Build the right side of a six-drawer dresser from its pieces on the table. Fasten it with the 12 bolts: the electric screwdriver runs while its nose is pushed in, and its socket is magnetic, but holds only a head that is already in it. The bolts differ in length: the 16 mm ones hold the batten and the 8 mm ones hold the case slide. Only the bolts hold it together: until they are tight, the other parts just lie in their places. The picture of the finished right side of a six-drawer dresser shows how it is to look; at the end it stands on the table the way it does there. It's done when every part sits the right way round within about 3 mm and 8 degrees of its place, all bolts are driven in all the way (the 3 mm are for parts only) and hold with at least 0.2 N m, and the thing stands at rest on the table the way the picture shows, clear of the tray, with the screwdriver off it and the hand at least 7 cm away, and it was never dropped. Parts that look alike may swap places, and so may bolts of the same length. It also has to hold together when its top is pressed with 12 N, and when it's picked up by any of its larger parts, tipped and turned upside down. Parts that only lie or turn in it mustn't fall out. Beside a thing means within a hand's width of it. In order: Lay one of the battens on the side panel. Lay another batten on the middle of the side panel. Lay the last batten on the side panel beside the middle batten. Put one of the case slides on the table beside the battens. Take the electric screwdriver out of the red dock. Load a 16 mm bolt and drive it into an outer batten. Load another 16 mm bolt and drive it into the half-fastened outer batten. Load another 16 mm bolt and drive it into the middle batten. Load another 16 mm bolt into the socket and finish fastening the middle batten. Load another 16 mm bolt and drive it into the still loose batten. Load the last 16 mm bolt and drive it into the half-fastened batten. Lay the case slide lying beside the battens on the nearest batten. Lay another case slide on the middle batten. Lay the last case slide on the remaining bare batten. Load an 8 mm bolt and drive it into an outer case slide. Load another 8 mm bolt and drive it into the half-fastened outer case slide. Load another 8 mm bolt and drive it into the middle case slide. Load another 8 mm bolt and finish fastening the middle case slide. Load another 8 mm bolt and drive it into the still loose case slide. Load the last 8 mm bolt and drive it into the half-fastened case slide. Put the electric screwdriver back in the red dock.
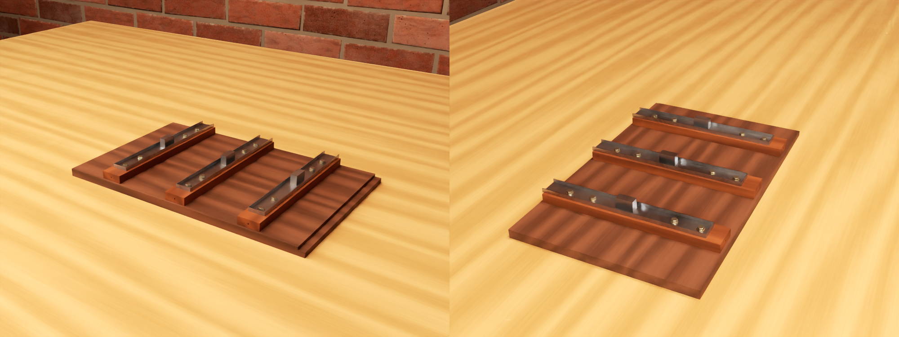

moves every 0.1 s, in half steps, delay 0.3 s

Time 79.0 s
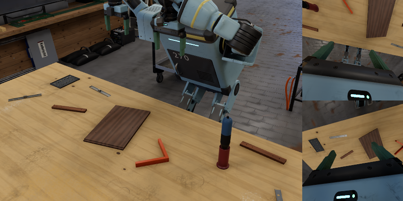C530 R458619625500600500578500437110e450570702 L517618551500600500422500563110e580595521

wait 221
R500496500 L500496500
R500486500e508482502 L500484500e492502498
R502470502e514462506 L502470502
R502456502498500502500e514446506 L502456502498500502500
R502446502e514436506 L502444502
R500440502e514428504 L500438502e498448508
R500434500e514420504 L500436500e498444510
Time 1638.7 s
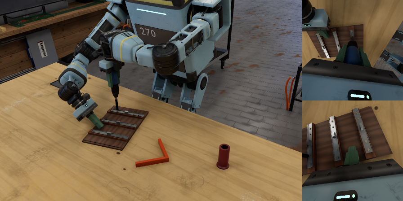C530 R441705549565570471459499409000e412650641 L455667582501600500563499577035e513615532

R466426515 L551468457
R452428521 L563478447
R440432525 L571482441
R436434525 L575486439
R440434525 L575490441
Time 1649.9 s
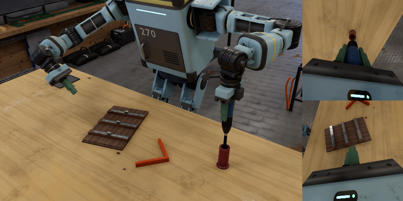C530 R414667561564571471459499409000e395634653 L564655486500600500563500577035e623597536

L500508500
L502510502
L502510502
L500508502
L498508500
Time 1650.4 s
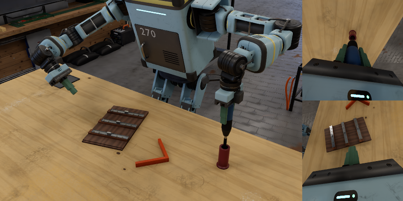C530 R414667561564571471459499409000e395634653 L564658486500600500563500577035e623597536

L498508500
L500510500
L502510502
L500508500
L500508500
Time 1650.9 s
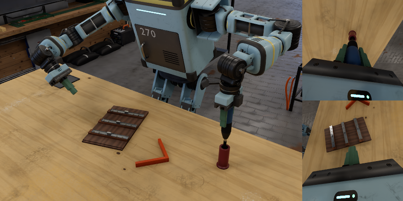C530 R414667561564571471459500409000e395634653 L564661487500600500563500577035e623598535

L500510500
L500508500
L500508500
L500508500
L500508500
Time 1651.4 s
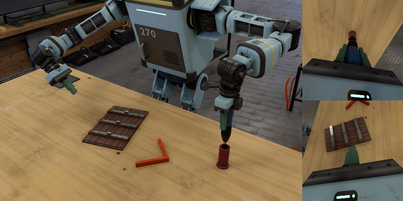C530 R414667561564571471459500409000e395634653 L564665487500600500563500577035e623598535

L500508500
L500508502
L500508502
L500510500
L500510500
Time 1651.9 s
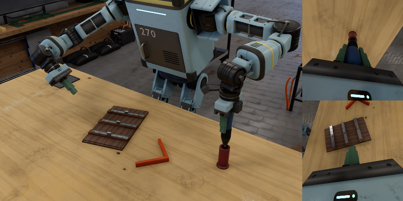C530 R414667561564571471459499409000e395634653 L564668486500600500563500577035e623598535

L498508500
L498508500
L500508500
L500508500
L500506500
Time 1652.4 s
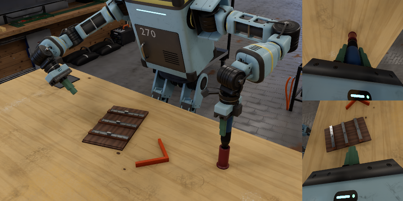C530 R414667561564571471459499409000e395634653 L564671486500600500563500577035e622599534

L500506500
L500504500
L500504500
L500504500
L498506500
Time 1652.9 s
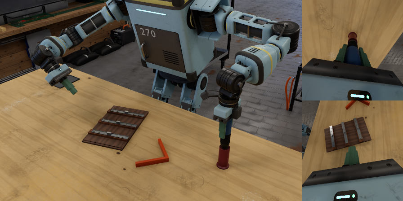C530 R414667561564571471459499409000e395634653 L564673486500600500563500577035e622600534

L498510500
L500498500
hold
hold
hold
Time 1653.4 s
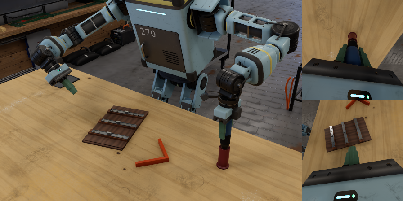C530 R414667562564571471459499409000e395634653 L564674487501600500563499578035e622600534

hold
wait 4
L498498500500500500525
L498500500
hold
hold
